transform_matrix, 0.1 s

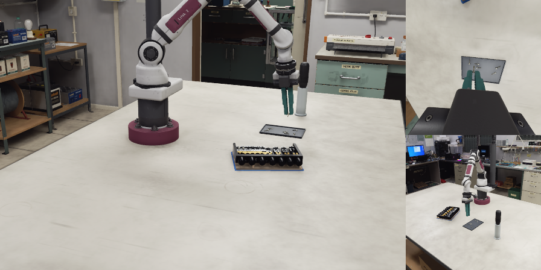R 419 186 90, 12 12 -99, -99 3 -11, 6. Camera 661 -1350 532, -32 89 -33, 94 34 1
matrix: -0.019 -0.993 0.118 0.419 -0.992 0.033 0.119 0.186 -0.122 -0.115 -0.986 0.090; gripper: 0.006

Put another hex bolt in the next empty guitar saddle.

matrix: -0.157 -0.966 0.203 0.423 -0.950 0.204 0.235 0.142 -0.268 -0.156 -0.951 0.101; gripper: 0.000
